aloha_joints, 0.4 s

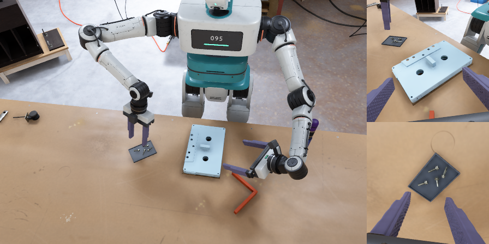R joints 107 59 -124 119 -108 69 -92, 449 -306 100, 24 -13 -96, 42 91 -2, 64. L joints 64 22 -46 42 107 -108 80, 506 122 155, -43 -73 -53, -86 51 0, 128. Torso joints 351. Base. Camera 1151 72 1210, -59 -14 -80, -16 99 -5
[1.109, 0.391, -0.810, 0.732, 1.860, -1.889, 1.389, 1.00, 1.876, 1.022, -2.167, 2.072, -1.887, 1.204, -1.600, 0.50, 0.351, 0.000, 0.000, 0.000]

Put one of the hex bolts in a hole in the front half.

[1.109, 0.391, -0.810, 0.732, 1.860, -1.889, 1.390, 1.00, 1.812, 0.871, -2.163, 2.014, -1.945, 1.334, -1.245, 0.22, 0.351, 0.000, 0.000, 0.000]
